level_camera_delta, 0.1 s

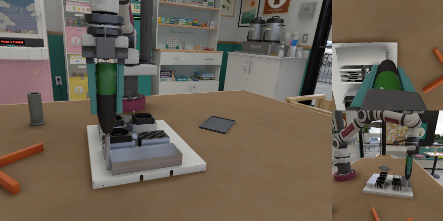R -112 139 441, 0 100 -1, -97 0 -25, 37. Camera 298, 2 30 95, 100 -5 0

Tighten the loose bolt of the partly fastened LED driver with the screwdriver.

R501499502501500500490
